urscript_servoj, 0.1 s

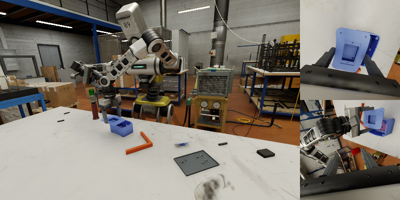R joints 63 83 -57 128 -36 54 -151, 323 -141 293, 1 91 -42, 0 -42 -91, 60. L joints 116 0 -130 94 -57 53 -28, 392 -17 106, -4 0 -100, -98 20 4, 80. Torso joints 369. Base. Camera 934 491 406, -86 -44 -28, -44 90 -5
servoj([1.0941, 1.4451, -0.9978, 2.2346, -0.6321, 0.9449, -2.6306]) # right
rq_move(116) # right
servoj([2.0260, -0.0057, -2.2635, 1.6488, -1.0019, 0.9239, -0.4966]) # left
rq_move(69) # left
set_torso([0.369])
set_base([0.000, 0.000, 0.0000])

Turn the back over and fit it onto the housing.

servoj([1.0938, 1.4448, -0.9978, 2.2342, -0.6318, 0.9447, -2.6315]) # right
servoj([2.0563, 0.0044, -2.2703, 1.7730, -1.0249, 0.8687, -0.4130]) # left
rq_move(92) # left
